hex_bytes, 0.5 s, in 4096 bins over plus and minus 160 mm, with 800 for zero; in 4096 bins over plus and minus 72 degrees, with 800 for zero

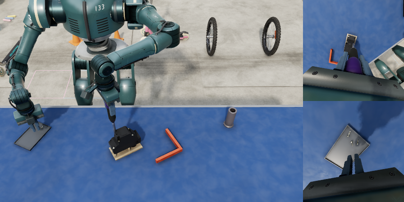R -542 984 780, 0 100 0, 88 0 47, 9. L -165 769 702, 1 100 0, -52 1 85, 35. Base. Camera 1035, -1 72 69, 100 1 0

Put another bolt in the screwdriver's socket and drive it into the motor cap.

800800800800800800EA47FD7FA846800800800FFF800800800
